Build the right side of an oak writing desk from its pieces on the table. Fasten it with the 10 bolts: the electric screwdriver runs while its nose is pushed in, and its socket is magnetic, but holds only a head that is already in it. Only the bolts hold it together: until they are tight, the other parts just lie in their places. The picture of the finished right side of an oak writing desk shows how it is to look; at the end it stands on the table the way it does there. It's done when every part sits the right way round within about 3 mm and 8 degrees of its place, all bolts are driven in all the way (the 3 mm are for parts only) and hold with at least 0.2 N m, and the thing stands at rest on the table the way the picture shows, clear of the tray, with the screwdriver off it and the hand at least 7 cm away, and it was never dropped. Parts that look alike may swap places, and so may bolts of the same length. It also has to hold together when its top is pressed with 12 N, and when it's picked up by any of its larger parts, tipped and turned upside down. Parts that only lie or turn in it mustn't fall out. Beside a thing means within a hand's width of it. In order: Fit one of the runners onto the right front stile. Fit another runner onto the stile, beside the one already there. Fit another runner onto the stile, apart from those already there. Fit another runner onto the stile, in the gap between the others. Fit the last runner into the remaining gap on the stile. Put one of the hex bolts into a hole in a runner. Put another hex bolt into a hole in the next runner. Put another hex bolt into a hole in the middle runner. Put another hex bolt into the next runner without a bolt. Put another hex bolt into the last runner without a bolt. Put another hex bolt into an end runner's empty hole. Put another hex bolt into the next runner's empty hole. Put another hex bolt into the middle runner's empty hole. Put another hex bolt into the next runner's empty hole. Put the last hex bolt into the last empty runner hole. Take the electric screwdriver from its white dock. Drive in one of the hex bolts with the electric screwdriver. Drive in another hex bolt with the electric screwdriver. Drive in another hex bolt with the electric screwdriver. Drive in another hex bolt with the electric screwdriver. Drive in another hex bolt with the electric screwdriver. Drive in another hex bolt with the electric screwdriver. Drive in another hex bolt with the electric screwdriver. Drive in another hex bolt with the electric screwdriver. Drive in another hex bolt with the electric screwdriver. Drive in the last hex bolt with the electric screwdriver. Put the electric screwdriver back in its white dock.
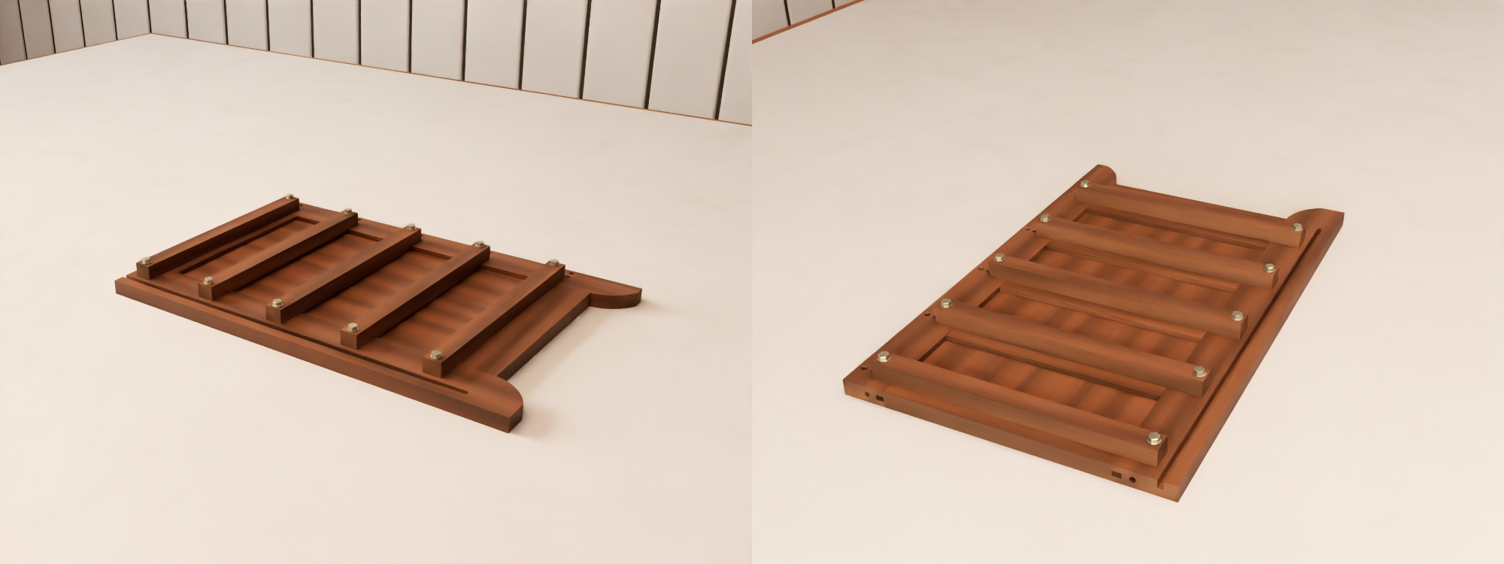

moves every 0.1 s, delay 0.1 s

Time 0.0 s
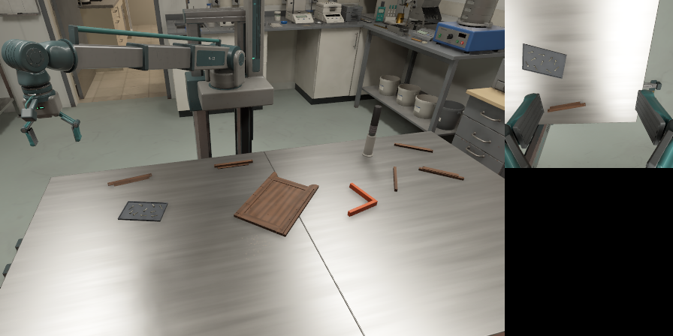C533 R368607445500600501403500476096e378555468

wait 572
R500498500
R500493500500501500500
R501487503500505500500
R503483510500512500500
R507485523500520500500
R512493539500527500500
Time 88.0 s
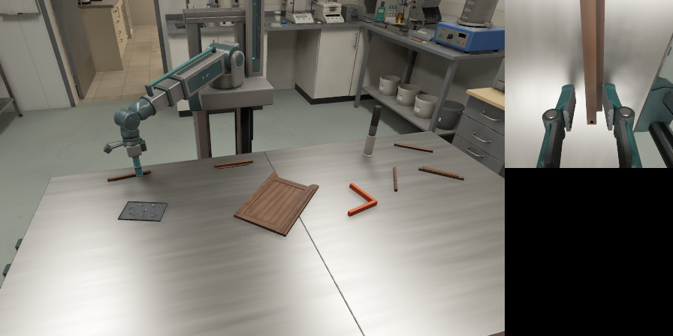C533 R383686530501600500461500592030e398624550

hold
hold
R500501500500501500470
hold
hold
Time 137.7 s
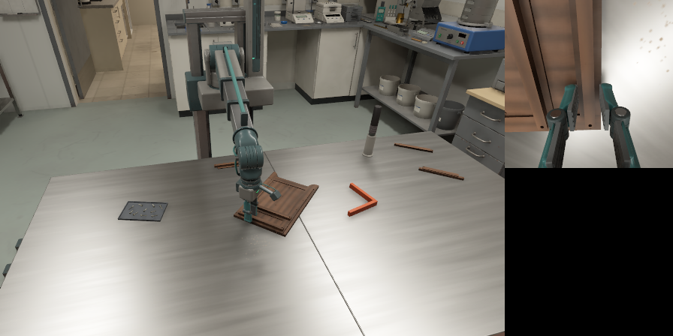C533 R499685462500600500451500413024e494625487

R500476500
R500468500e500467501
R500463500e500461501
R500461500e500458500
R500465500e500461500
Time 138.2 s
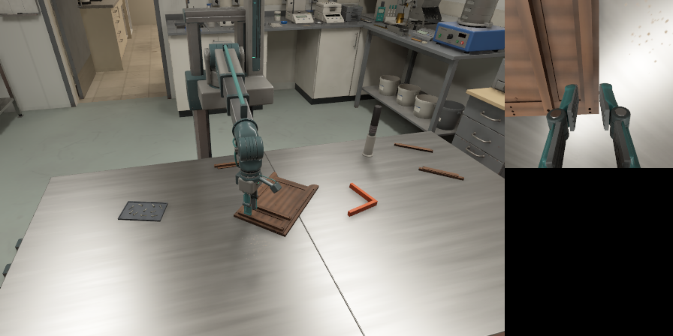C533 R499674462500600500451500413024e494613487

R500472501e500467501
R500481500e500477500
hold
R500497500
hold
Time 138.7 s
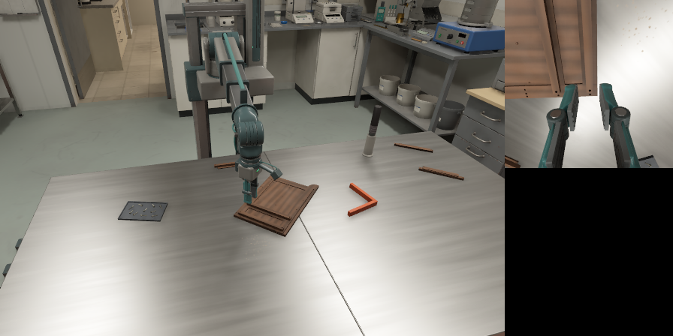C533 R499665462500600500451500413024e494605487

hold
hold
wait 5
B500502500
B500507500
B500515500
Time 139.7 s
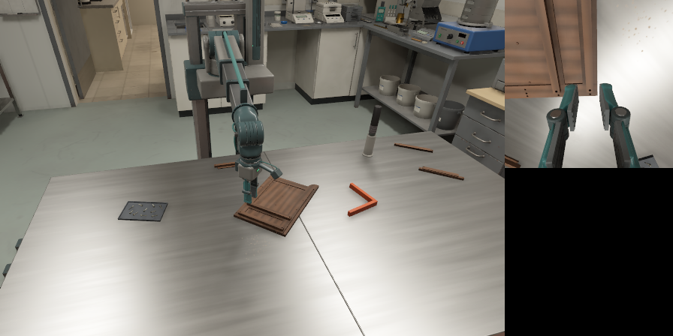C533 R499665462500600500451500413024e495605488

B500525500
B500534500
B500543500
B500550500
B500556500
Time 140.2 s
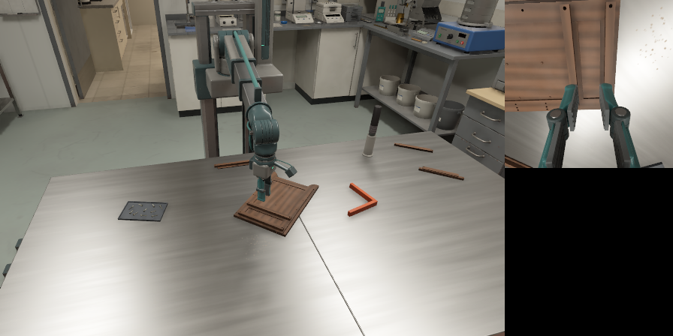C533 R515665466500600500451500413024e513605492

B500561500
B500566500
B500569500
B500572500
B500573500
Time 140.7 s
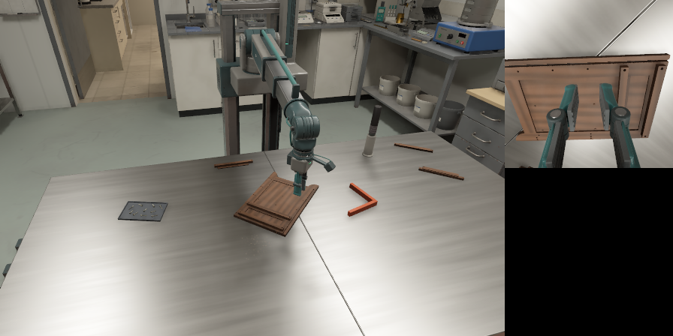C533 R547665474500600500451500413024e546605500

B500574500
B500573500
B500571500
B500567500
B500562501
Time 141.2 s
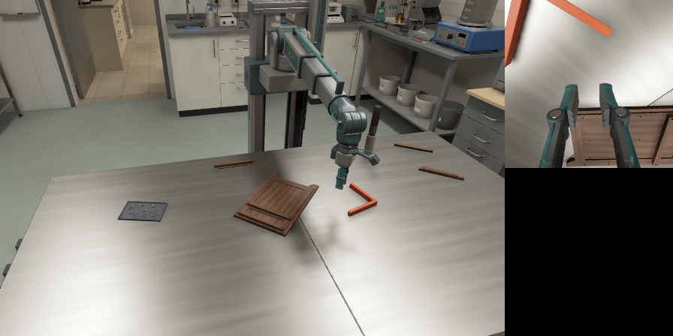C533 R584665483500600500451500413024e582605509

B500557501
B500551500
B500544499
B500536500
B500528500
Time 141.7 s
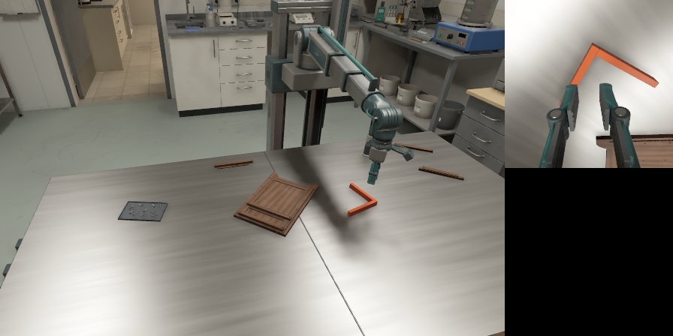C533 R610665489500600500451500413024e607605515

B500519500
B500510500
hold
hold
hold
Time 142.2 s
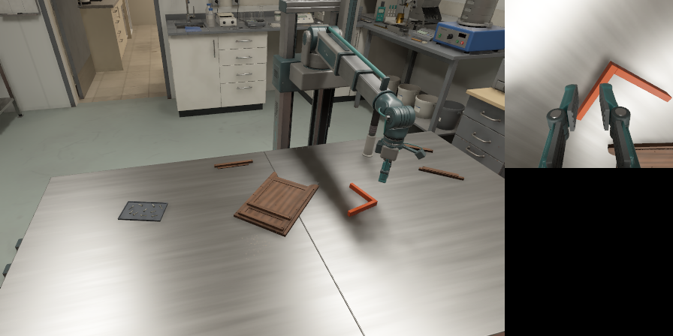C533 R617665491500600500451500413024e612605516

hold
hold
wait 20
R500499500
R499494500
R496488501500498500500
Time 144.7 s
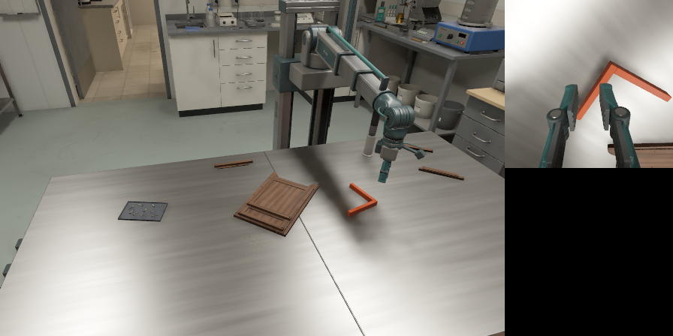C533 R617665491500600500451500413024e612605516

R486480505500495500500
R473476509500491500500
R456477515500489500500
R443481520500489500506
R437486524500489500500
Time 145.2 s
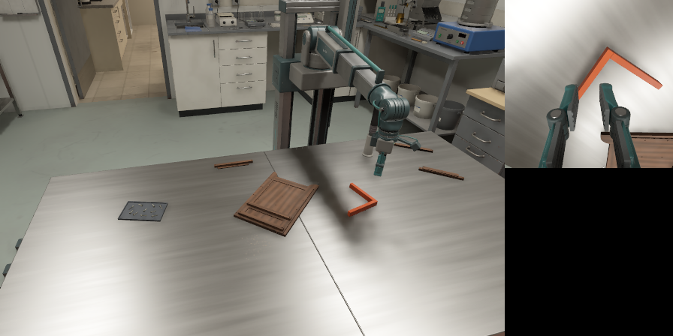C533 R608658494500600500459500409024e602598520

R435491527500490500500
R433495528500490500500
R431498527500491501500
R429499526500491501500
R429499525500492501500
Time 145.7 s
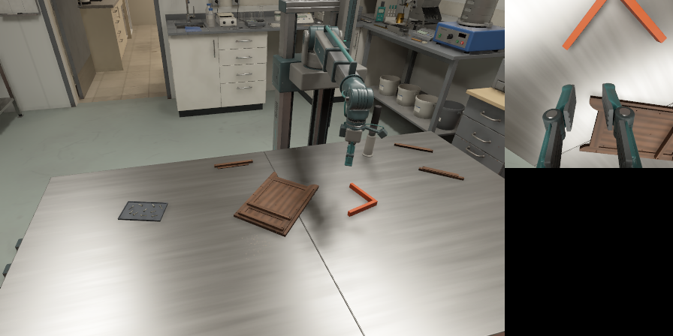C533 R582654504501600500472500404030e579596531

R429501525501492501500
R430503526501493500500
R430503526501492500500
R430502526500493500500
R430502525500492501500
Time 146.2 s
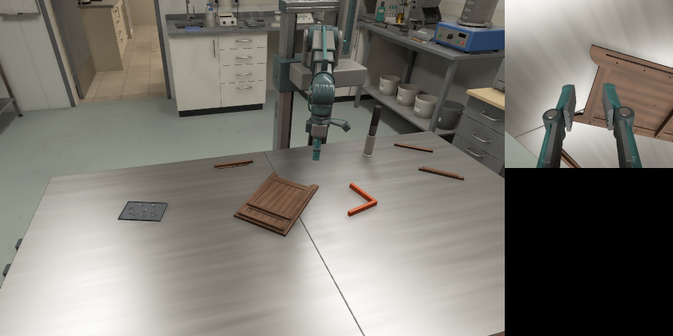C533 R554655514501600500482500402030e555596540

R431503525500493501500
R433505525500492501500
R434507526500493501500
R433508525500492501500
R433509525500493501500
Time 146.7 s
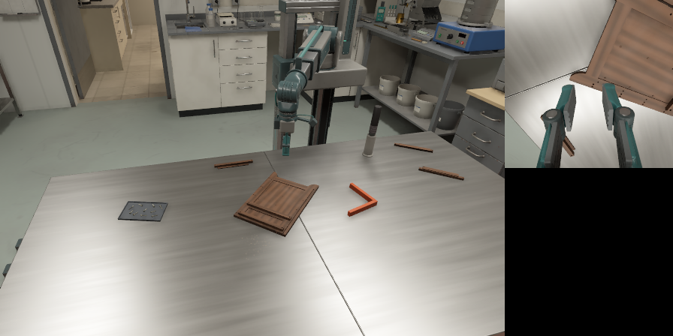C533 R527657524501600500493500400030e533598549

R433510525500492501500
R434510526500492500500
R433510525500492500500
R431511524500491500500
R430514524500491501500
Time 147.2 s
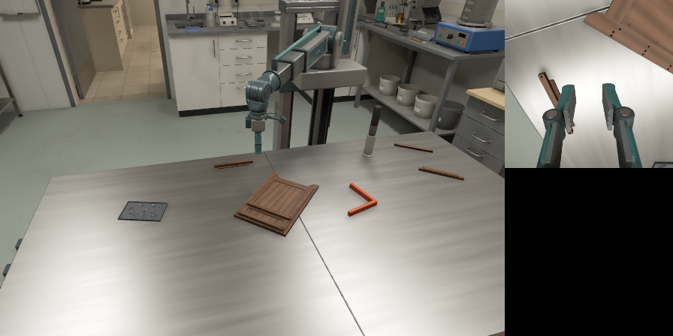C533 R501661534501600499503499400030e510601557

R431516524501490501500
R433520525501489501500
R438523524500489501500
R451525519500489501500
R467524514500491501500
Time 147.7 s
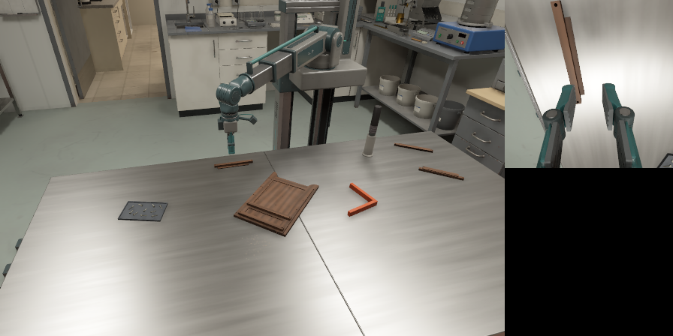C533 R474668544500600500518500402030e487608563

R482520508
R493515504
R498509501500499500500
hold
R500501500
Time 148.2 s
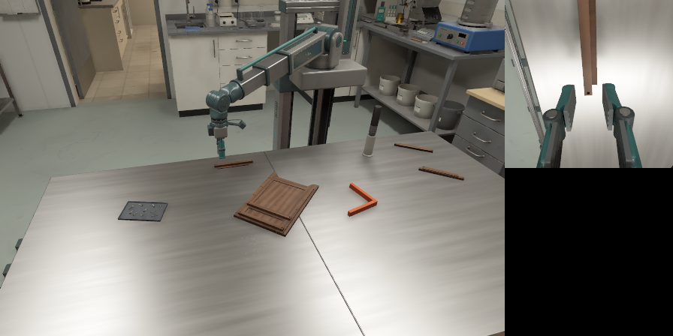C533 R468675547500600500524500403030e484613565

hold
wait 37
R501502500
R504505501
R507511502
R509518503
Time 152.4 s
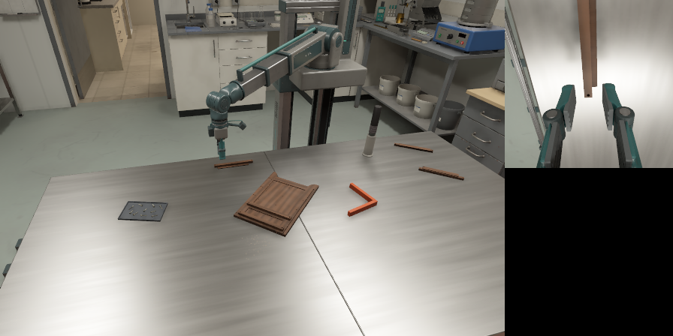C533 R469676547500600500524500403030e484614565

R508524503
R506527503
R503525502
R502520501
R501514500
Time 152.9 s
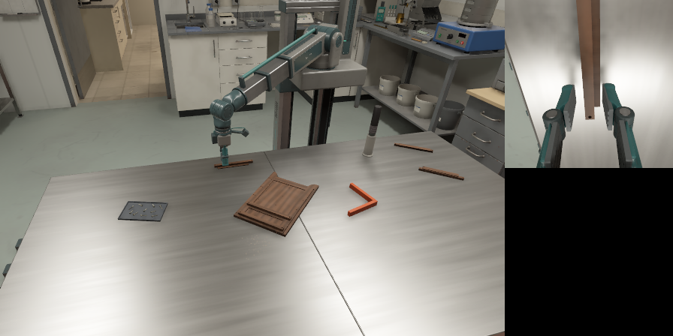C533 R471685548500600500524500403030e486622566

hold
R500503500
hold
R500500500500499500471
hold
hold
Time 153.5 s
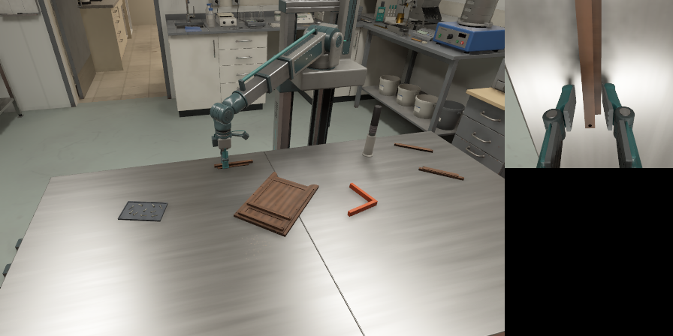C533 R471687548500600500525500403026e486624566

hold
hold
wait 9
R500499501
R500495501
R501489500500501500500
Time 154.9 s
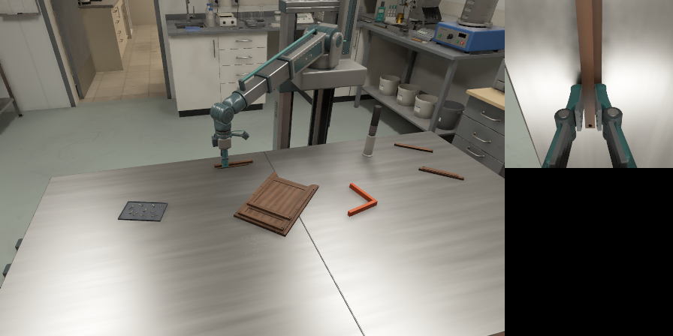C533 R471687548500600500525500403011e486624566

R506478497500505500500
R513469492500510500500
R526465484500515500500
R539467477500518500500
R549473471500519500500
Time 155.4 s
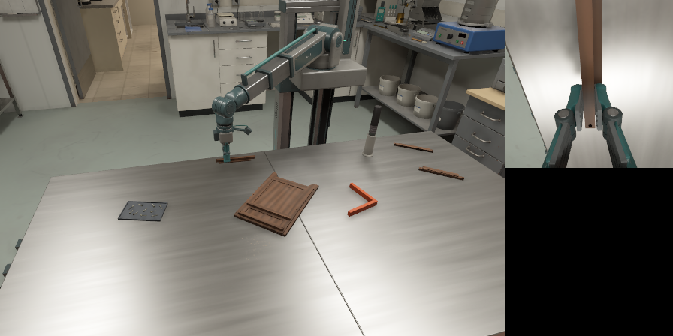C533 R476677545500600500515500401011e492614563

R556480468500519500500
R559486466500518500500
R560490465500517499500
R559494465500517499500
R559497464500517499500
